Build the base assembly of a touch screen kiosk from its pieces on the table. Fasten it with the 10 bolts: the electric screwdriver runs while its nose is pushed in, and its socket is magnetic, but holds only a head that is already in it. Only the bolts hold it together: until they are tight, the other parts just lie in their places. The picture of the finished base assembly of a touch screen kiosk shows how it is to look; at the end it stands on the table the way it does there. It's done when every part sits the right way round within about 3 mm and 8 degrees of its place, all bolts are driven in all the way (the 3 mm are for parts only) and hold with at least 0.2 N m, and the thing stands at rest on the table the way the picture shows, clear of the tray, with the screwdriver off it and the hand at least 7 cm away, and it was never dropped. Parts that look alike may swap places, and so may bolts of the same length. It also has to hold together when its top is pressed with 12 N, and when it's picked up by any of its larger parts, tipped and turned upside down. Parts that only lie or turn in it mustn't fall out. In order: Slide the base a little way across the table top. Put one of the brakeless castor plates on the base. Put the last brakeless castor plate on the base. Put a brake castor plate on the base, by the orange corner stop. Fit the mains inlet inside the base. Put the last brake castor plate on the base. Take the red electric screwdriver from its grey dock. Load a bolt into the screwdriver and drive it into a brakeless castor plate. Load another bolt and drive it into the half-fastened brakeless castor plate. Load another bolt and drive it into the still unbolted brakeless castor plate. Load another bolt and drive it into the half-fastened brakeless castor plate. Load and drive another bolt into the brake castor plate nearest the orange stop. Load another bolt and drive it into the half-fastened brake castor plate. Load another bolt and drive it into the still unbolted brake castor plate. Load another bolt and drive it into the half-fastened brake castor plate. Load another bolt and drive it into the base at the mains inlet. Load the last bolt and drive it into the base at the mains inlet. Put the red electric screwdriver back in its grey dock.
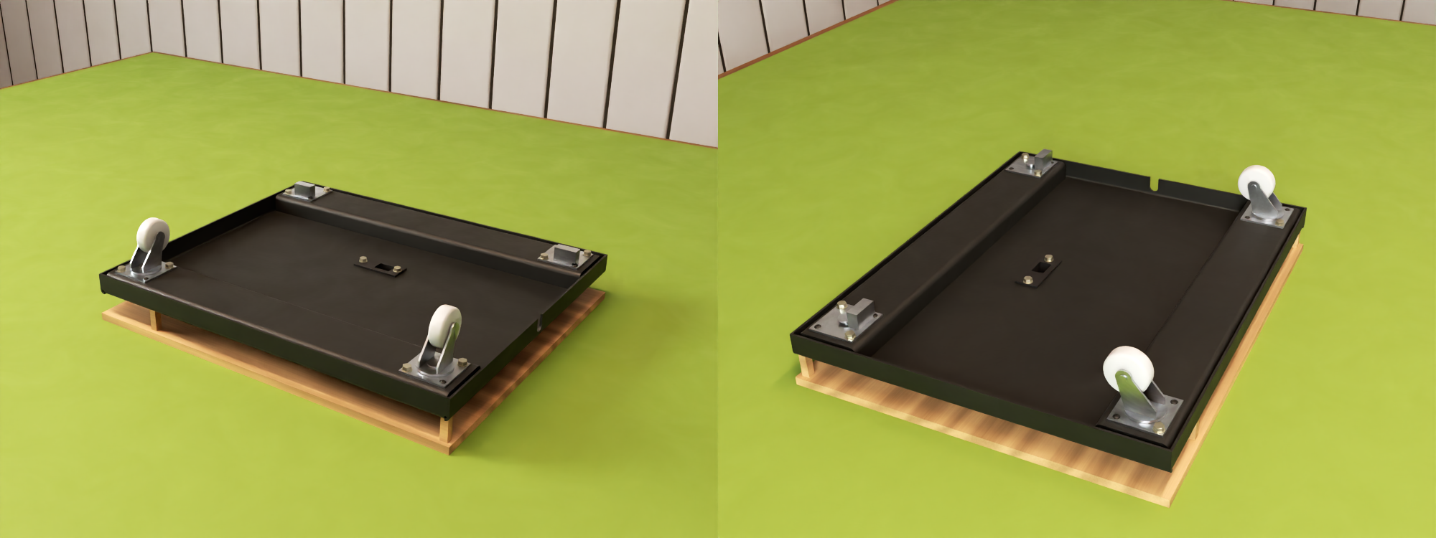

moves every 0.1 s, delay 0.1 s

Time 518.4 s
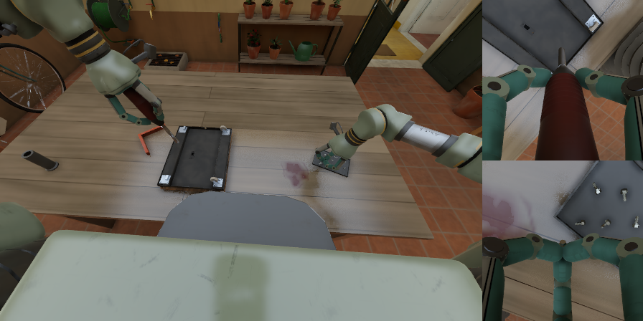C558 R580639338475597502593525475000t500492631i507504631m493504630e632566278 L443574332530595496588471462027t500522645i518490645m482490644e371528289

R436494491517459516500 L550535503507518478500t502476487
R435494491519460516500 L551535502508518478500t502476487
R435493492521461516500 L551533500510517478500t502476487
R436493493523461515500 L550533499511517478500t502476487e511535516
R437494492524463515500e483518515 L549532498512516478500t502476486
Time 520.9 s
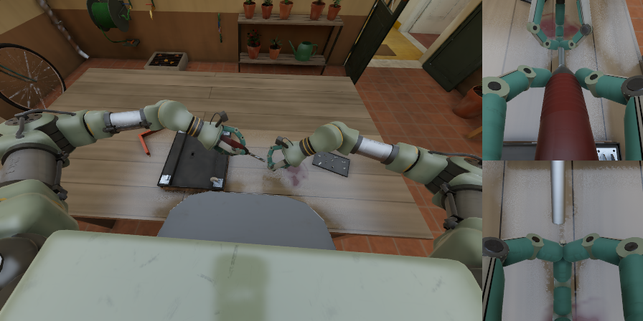C558 R526635332433574503542535584000t500492631i507504631m493504630e621579287 L497611333582556491522453415027t500522645i518490645m482490644e387568307

Lt502476487
Lt502476487
Lt502476487
Lt502476487
Lt502476487
Lt502476487
Lt502476487
Lt502476487
Lt502476487
Lt502476487
Lt502476487
Lt502476486
Lt502476486
Lt502476486
Lt502476487m521512487
Lt502476487
Lt502476486
Lt502476486
Lt502476487
Lt502476487
Lt502476487
Lt502476486
Lt502476486
Lt502476487
Lt502476487
Lt502476487
Lt502476486
Lt502476486
Lt502476487
Lt502476487
Lt502476487
Lt502476486m522512487
R498497498 Lt502476486
R496494498500501499500 Lt502476487
R494491497 Lt502476487
R493489497500501498500 Lt502476486
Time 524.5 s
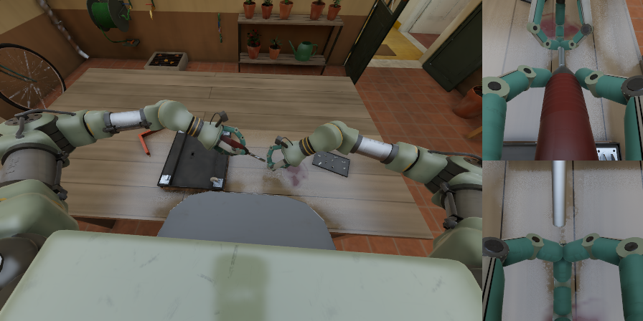C558 R526634332433575503542534584000t500492631i507504631m493504630e620579288 L497611333582556491522453415026t500522645i518490645m482490644e387568307

R493490497500501499500 Lt502476486
R495492498 Lt502476486
R496495498 Lt502476487
R497496499 Lt502476487
Lt502476486
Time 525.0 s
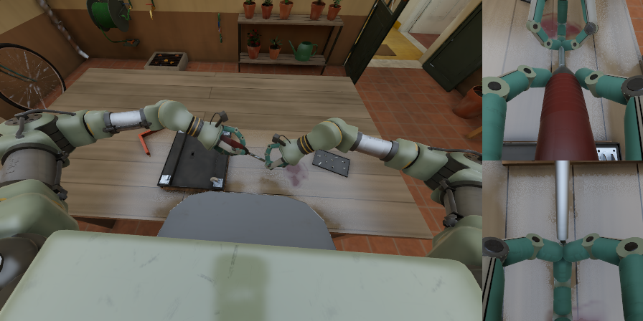C558 R523631331434575504544534583000t500492631i507504631m493504630e620578289 L497611333582556491522453415026t500522645i518490645m482490644e387568307

R499498500 Lt502476486
R499498500 Lt502476486
Lt502476486
R498499499 Lt502476486
Lt502476486
R498500499500500499500 Lt502476487
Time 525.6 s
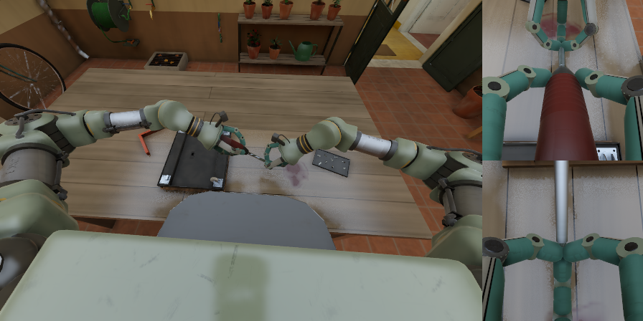C558 R523631331434575504544534583000t500492631i507504631m493504630e619578290 L497611333582556491523453415026t500522645i518490645m482490644e387568307

R499500498500500498500t500501500 Lt502476487
R499499498499500496500 Lt502476487
R499498498499500493500i497498499 Lt502476487
R498497498499500491500m502499499 Lt502476486
R499497499499500490500t500502499 Lt502476486
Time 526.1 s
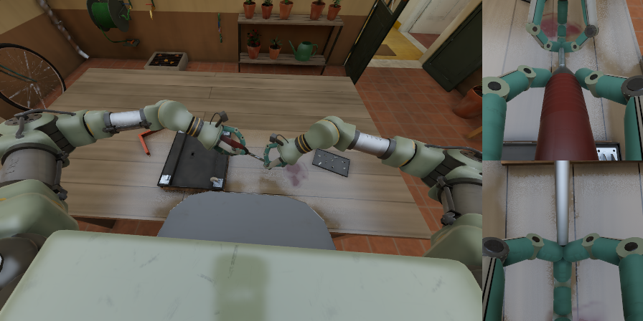C558 R522631331437578503545533583000t500492631i507504631m493504630e618577291 L497611333582556491523453415026t500522645i518490645m482490644e387568307

R500496499500500492500 L500498499498498500500t502476486
R500497499500500494500m503499499 L500498499492494500500t502476486
R500498499 L500497498491493500500t502476486
R500498499 L500497499499499500500t502476487
L500497499509506499500t502476486
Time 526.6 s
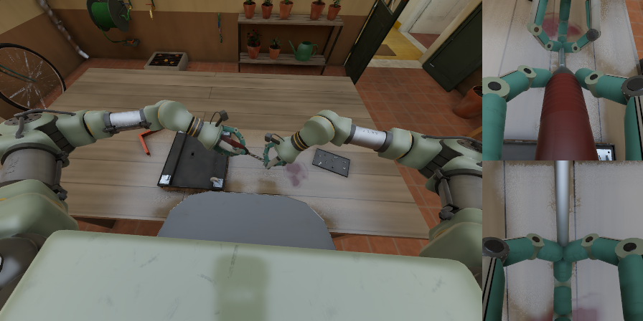C558 R523631331446584503548528583000t500492631i507504631m493504631e616574296 L497611333583556491526448419026t500522645i518490645m482490644e387568307

L501497499516511499500t502476487
L501498499514510499500t502476486
L501498499504502499500t502476486
R500500498 L500499499494496500500t502476486
L499499499492494500500t502476487
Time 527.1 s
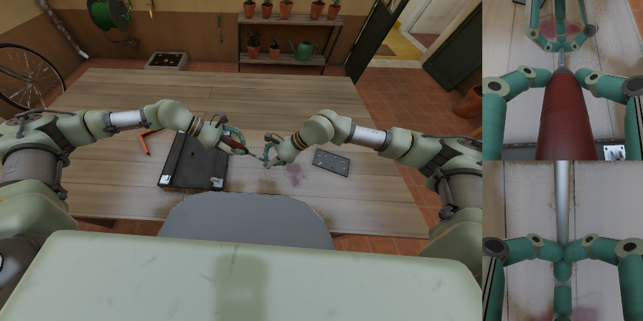C558 R523631331446584503548528583000t500492631i507504631m494504631e616574296 L498611333582556491518459411026t500522645i518490645m482490644e387568307

R499499498 L497497499t502476486
L493494499t502476486e496495498
Ri497498498 L489491500t502476486
R500499499 L487490500t502476486
Rm503498499 L488491500t502476487i475519482
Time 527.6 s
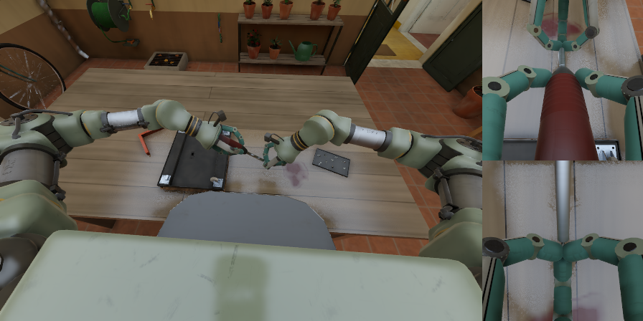C558 R523631331446584503548528583000t500492631i507504631m494504631e616574296 L495610333583556491523453415026t500522645i518490645m482490644e384566305

Rt500503499i496497497m504498498 L492493499t502476487
Rt500504498i495497496m504497497 L502499498t502476487
Ri494496496m505497497 Lt502476486i474520481
Rt500504498 Lt502476486
Rm506497497 Lt502476487
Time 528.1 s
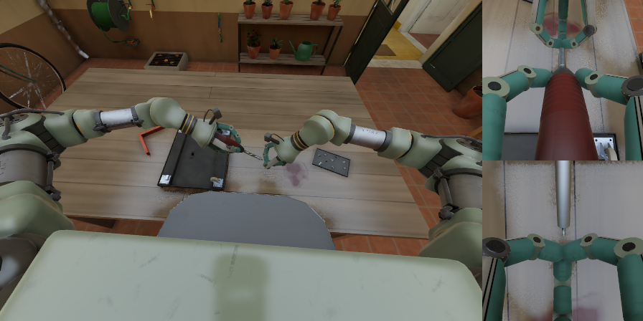C558 R523631331446584503548528583000t500493631i506503631m494503631e616574296 L494609333583555491523453415026t500522645i518490645m482490644e384566305

Ri494497496 L500498499t502476487i475519482
Rt500504497m506497496 Lt502476487
Rt500505497 Lt502476487
Lt502476486i474520481
Lt502476486
Lt502476487
Lt502476487i475519482
Lt502476487
Lt502476487
Lt502476486i474520481
Lt502476486
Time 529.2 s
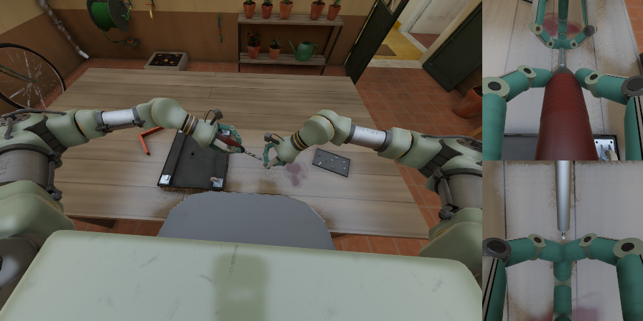C558 R523631331446584503548528583000t500493632i506503632m494503631e616574296 L494609333583555491523453415026t500522645i518490645m482490644e384566305

Lt502476486
Lt502476487i475519482
Lt502476487
Lt502476487
Lt502476486i474520481
Lt502476486
Lt502476486
Lt502476487i475519482
Lt502476487
Lt502476487
Lt502476486i474520481
Lt502476486
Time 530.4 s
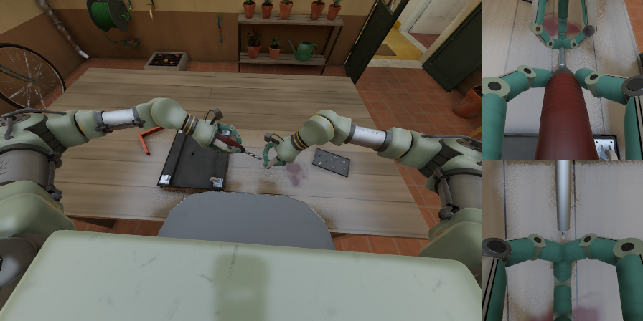C558 R523631331446584503548528583000t500493632i506503632m494503631e616574296 L494609333583555491523453415026t500522645i518490645m482490644e384566305

Lt502476486m522512486
Lt502476487i475519482
Lt502476487
Lt502476487
Lt502476486i474520481
Lt502476486
Lt502476486
Lt502476487i475519482
Lt502476487
Lt502476487
Lt502476486i474520481
Lt502476486
Lt502476486
Lt502476487i475519482
Lt502476487
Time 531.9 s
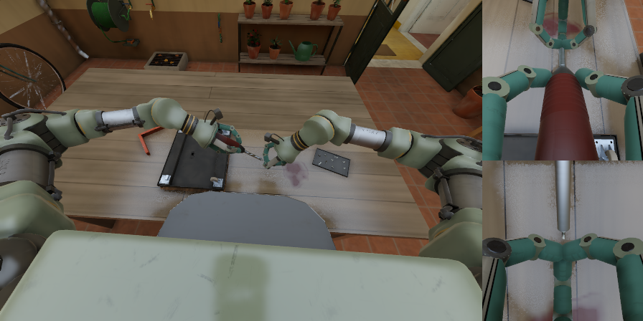C558 R523631331446584503548528583000t500493632i506503632m494503631e616574296 L494609333583555491523453415026t500522645i518490645m482490644e384566305

Lt502476486
Lt502476486i474520481
Lt502476486
Lt502476486
Lt502476487i475519482
Lt502476487
Lt502476486
Lt502476486i474520481
Lt502476486
Lt502476486
Lt502476487i475519482
Lt502476487
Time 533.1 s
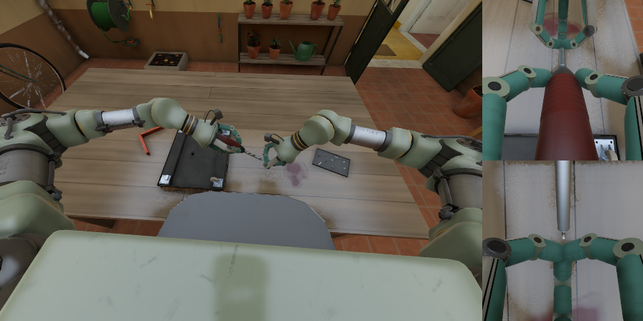C558 R523631331446584503548528583000t500493632i506503632m494503631e616574296 L494609333583555491523453415026t500522645i518490645m482490644e384566305

Lt502476486
Lt502476486i474520481
Lt502476486
L498496500t502476486
R501499499 L495494501500500501500t502476487i475519482
R506500499497504499500t500504498m505497497 L490492509501500505500t502476487
R514501500494510497500t500504497m506497496 L485490518503500511500t502476486
R526503502488519495500t500503498i495497497m505497497 L483489531505500520500t502476486i474520481
R538504505483527492500t500500499i498499499m502499499 L484487542506499527500t502476487
